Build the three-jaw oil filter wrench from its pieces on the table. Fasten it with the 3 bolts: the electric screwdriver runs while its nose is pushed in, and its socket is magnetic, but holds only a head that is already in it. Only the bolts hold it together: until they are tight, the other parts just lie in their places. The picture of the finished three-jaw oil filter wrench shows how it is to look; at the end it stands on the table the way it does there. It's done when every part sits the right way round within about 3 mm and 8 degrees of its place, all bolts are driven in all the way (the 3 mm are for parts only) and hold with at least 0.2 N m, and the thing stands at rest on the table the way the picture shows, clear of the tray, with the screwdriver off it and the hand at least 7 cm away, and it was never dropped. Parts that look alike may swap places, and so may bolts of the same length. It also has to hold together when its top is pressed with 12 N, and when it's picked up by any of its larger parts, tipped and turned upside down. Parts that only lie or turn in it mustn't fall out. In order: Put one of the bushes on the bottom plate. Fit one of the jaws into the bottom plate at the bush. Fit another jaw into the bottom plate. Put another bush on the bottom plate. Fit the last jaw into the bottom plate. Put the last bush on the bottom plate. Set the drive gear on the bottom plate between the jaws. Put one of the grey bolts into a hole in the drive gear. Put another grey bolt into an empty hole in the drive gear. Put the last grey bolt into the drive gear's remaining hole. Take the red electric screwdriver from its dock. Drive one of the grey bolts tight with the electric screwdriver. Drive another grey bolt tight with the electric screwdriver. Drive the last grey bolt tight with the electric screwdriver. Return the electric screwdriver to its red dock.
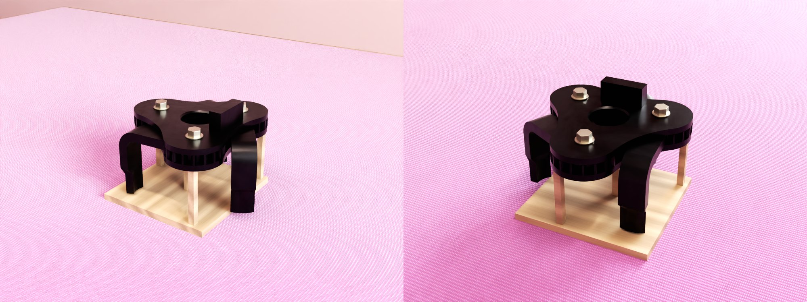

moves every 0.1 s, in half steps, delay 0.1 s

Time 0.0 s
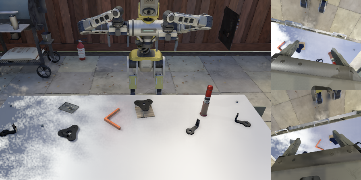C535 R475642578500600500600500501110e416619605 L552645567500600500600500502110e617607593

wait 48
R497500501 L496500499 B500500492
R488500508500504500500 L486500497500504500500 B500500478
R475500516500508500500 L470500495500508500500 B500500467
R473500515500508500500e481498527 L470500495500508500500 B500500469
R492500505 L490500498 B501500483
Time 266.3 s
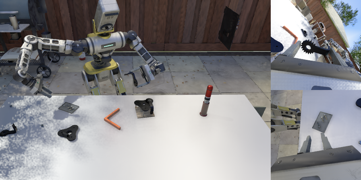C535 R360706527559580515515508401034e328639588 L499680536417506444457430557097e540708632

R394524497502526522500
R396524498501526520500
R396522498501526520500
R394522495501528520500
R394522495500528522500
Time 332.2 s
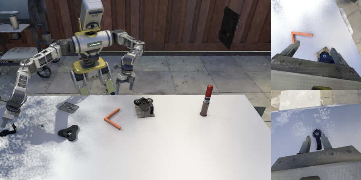C535 R317711466443581489482500598035e334662543 L484696524485598489573518566105e508653600

hold
hold
R500500500
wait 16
R500502500
R504508501
R506518502500502500500
R507534503
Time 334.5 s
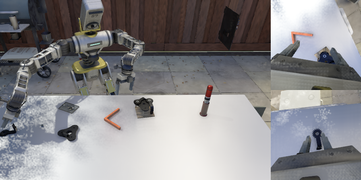C535 R318712466443581490482500598035e335663542 L484696524485598489573518566105e508653600

R507548503500502500500
R503554503
R499552502
R497542501
R500530500
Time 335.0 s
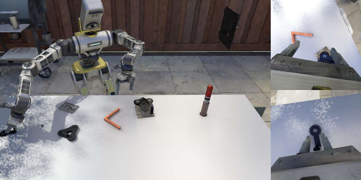C535 R319725467443581490483500599035e337668542 L484696524485598489573518566105e508653600

R500514500
R500504500
hold
R500500500500500500465
hold
hold
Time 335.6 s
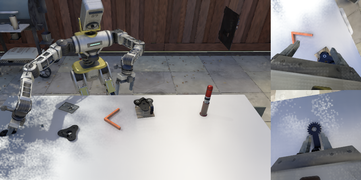C535 R319728467443581490483500599022e338668542 L484696524485598489573518566105e508653600

hold
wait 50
R500496500
R500486500
R503470503501500498500
R517452511502502494500
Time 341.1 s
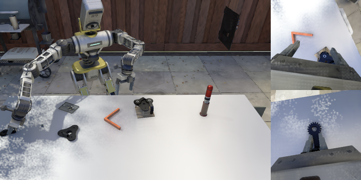C535 R319726467443582490483500599020e336667542 L484696524485598489573518566105e508653600

R535444520506504490500
R562450533512506479500
R585460542517506472500
R593468549520508471500
R597474553521508469500
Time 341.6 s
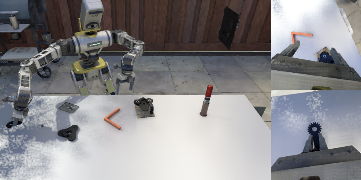C535 R334713475458591501487493599020e334663543 L484696524485598489573518566105e508653600

R602476553521508467500
R602476553523510468500
R602476553523510468500
R601474554523508468500e508490495
R601472554522508470500e507480494
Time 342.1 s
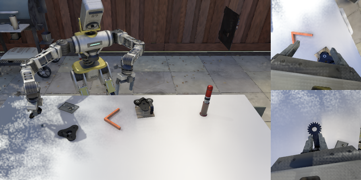C535 R361707489487597522491476597020e337662541 L484696524485598489573518566105e508653600

R599470554522510470500 Le500498500
R599470554523510468500
R599472554523510468500
R600472552525508469500
R601468550525508469500 L499500502499500502505
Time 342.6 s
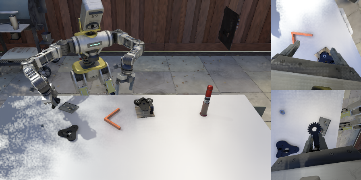C535 R388700504516590541489460591020e339661540 L484696524485598489573518566105e508653600

R601468550524508471500 L494494504498498510500
R600470552524508471500 L486490509498494521500
R601470554527510470500 L474482518497492535500
R599468556527508470500 L463472524497490552500
R599466556527508470500 L453464531497486568500
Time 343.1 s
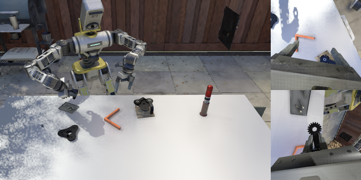C535 R415691518542570558483444581020e343665538 L480693527466593486564534569110e515658605

R600466552527508470500 L448458535500486577500
R601464550526508472500 L447454537501488580500
R599464549526508472500 L449454536502490578500
R590468546525506473500 L456458535505492569500
R574472535521506478500 L466466527506496556500
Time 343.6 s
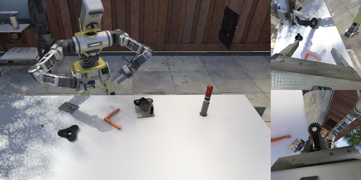C535 R441682532561541568471432568020e351672537 L466682536416550478519564574110e524676617

R551480522515504484500 L476476517502498539500
R530488512509502488500 L487486510502498522500
L493494506500500511500
R502498501503502499500
L500500500
